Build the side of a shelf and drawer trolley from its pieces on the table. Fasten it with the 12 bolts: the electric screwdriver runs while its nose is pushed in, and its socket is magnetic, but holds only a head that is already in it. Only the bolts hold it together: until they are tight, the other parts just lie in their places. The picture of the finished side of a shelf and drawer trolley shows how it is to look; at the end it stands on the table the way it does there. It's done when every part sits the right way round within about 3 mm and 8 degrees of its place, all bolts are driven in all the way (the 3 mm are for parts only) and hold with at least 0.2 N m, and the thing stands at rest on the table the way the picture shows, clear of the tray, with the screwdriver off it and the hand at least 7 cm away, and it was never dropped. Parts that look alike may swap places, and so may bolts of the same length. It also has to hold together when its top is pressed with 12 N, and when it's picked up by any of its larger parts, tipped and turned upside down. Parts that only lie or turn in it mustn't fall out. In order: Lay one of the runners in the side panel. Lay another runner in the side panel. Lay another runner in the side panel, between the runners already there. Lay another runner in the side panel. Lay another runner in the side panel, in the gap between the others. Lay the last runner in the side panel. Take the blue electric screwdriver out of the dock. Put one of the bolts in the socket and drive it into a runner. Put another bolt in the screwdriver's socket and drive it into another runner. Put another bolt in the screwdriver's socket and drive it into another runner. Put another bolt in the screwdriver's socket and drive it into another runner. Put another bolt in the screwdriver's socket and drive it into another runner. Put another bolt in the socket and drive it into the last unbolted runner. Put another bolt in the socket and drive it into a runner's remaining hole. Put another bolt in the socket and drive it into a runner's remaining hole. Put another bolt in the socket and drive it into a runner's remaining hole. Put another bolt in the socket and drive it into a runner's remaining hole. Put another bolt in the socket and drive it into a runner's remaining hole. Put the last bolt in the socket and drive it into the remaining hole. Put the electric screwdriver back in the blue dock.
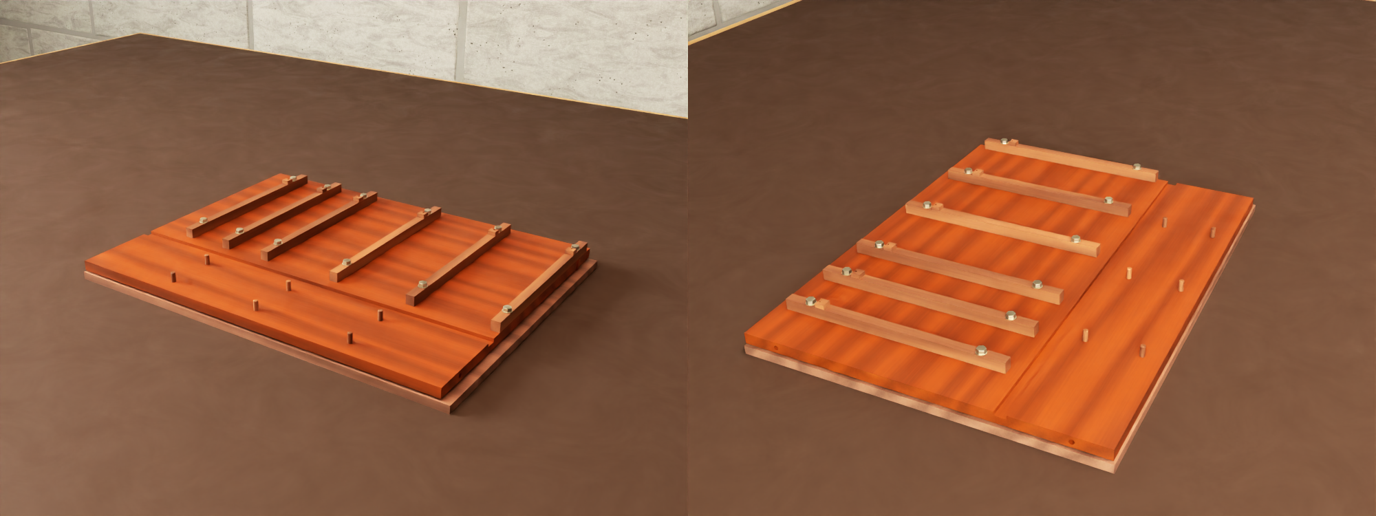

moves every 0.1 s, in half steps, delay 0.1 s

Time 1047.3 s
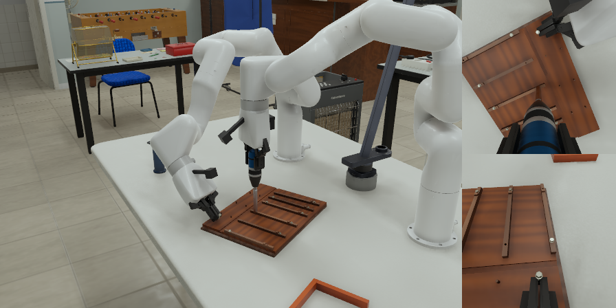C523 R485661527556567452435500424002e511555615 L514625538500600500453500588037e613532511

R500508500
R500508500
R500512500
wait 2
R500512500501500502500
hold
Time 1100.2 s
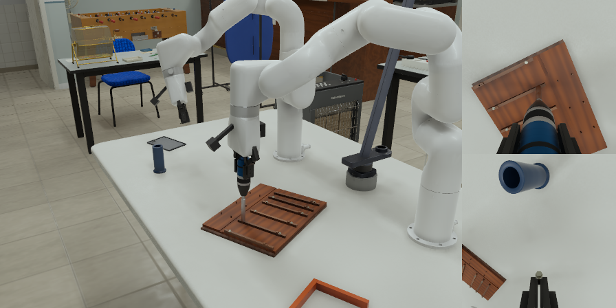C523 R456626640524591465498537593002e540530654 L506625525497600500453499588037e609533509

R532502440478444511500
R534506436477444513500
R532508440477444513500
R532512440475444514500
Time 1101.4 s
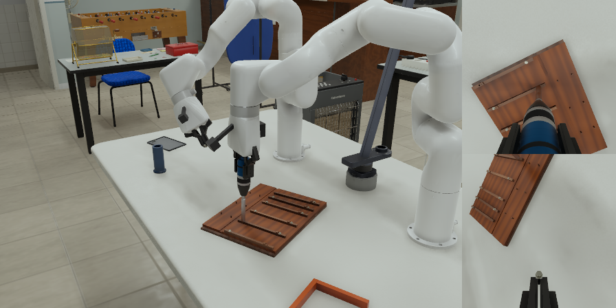C523 R476636603544579457412548499002e538531649 L506625525497600500453499588037e609533509

R532524445466452516500
R530524447465454518500
R532528445463454519500
R533528444462454520500
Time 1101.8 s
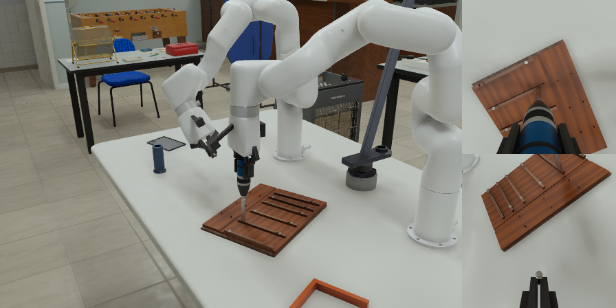C523 R483641591550574455415531457002e534532645 L506625525497600500453499588037e609533509

R536526441463458519500
R542524436466462516500
R554524431475472514500
R563522429482482510500
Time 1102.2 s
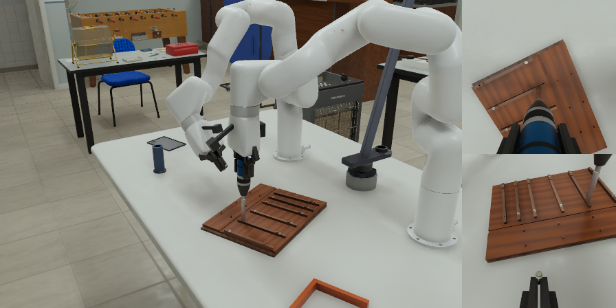C523 R491647578555569452430506428002e530534640 L506625525497600500453499588037e609533509

R570522428
R566526436497498503500
R553534451
R532538467
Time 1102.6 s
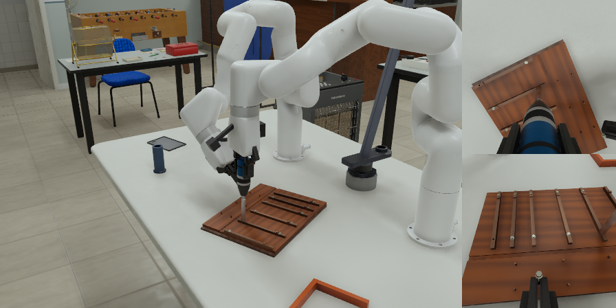C523 R506653563556568452435499424002e531535635 L506625525497600500453499588037e609533509

R521538479
R515532487
R505518496
hold
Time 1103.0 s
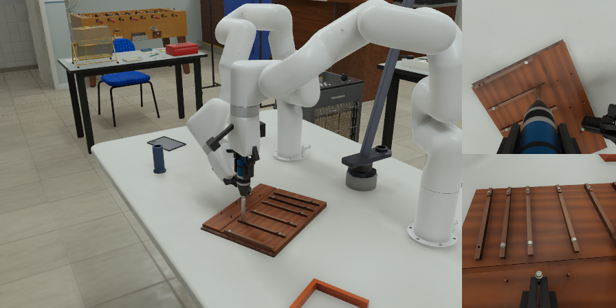C523 R509660560556568452435499424002e528537632 L506625525497600500453499588037e609533509

hold
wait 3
R500502500
R500504500
R500508500
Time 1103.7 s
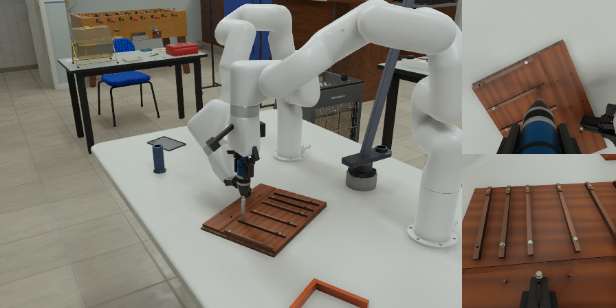C523 R509660560555568452435499424002e528537631 L506625525497600500453499588037e609533509

R500508500
R500508500
R500508500
R500508500
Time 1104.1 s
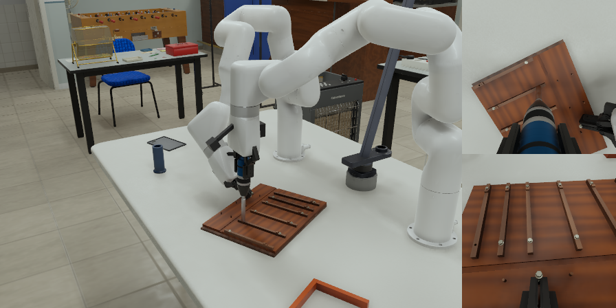C523 R509662560555568452435499424002e527538630 L506625525497600500453499588037e609533509

R500510500
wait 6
R500508500
R500506500 L500502500
L497498500
L497490500
R500504500 L497482500
